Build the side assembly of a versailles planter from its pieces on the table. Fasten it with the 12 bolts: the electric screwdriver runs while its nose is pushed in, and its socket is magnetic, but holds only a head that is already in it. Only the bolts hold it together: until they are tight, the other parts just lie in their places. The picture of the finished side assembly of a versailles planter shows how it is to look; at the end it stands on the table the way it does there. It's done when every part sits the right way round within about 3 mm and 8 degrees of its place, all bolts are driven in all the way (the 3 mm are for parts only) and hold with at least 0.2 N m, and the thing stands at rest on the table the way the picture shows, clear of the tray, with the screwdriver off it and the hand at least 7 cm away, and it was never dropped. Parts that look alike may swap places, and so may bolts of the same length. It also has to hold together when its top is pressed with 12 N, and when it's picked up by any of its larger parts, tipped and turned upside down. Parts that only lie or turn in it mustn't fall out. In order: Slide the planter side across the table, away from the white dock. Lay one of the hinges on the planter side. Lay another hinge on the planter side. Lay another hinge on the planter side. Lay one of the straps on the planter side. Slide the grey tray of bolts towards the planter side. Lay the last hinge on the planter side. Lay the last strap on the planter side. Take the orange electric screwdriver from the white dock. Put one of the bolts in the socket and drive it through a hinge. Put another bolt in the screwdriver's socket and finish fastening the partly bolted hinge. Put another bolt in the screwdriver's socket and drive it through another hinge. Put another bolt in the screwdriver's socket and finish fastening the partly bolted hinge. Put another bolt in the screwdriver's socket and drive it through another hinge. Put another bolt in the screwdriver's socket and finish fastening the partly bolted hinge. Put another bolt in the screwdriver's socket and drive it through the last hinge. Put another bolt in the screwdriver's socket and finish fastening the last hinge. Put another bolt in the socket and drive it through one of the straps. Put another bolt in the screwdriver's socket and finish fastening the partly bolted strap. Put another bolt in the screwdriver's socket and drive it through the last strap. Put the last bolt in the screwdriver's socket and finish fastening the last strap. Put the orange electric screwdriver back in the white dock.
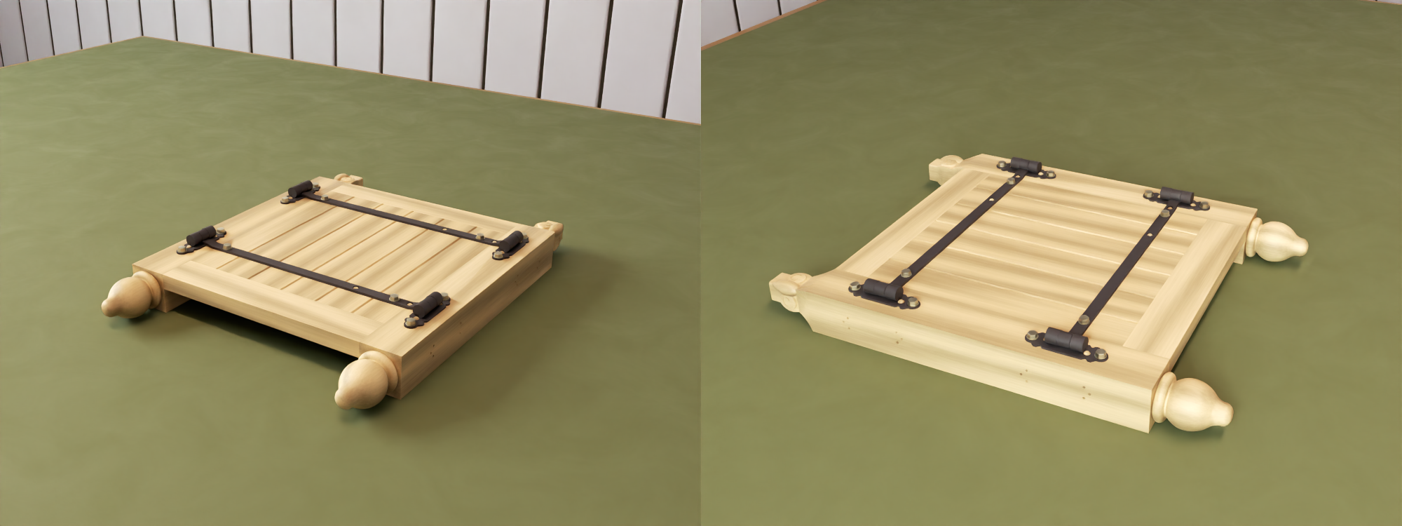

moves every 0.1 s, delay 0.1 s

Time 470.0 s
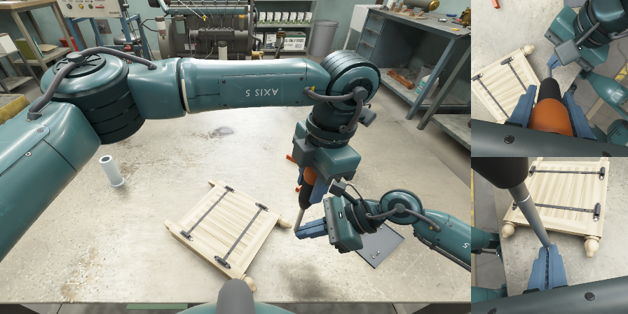C541 R536621320429569514518499598002e620579251 L533581319501600500525500403037e459528310 E500541

hold
hold
hold
hold
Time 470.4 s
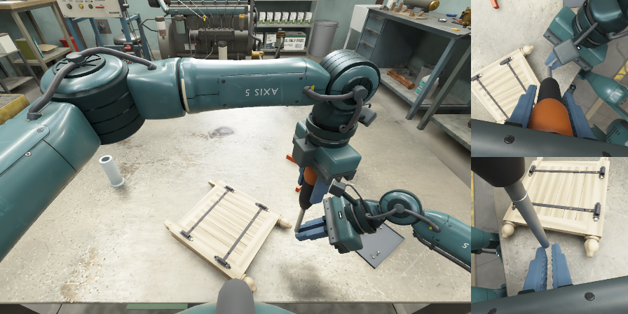C541 R536621320429569514518499598009e620579251 L533581319501600499525499403037e458528310 E500541

hold
L500496500
L500493500
L500491500
L500491500
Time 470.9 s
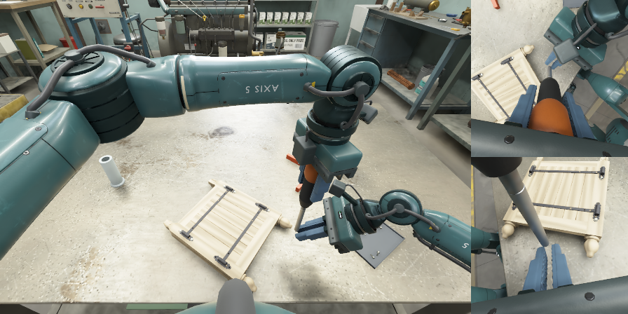C541 R536621320429569514518499598009e620579251 L533580319501600499525499403037e458528310 E500541

L500493500
hold
hold
hold
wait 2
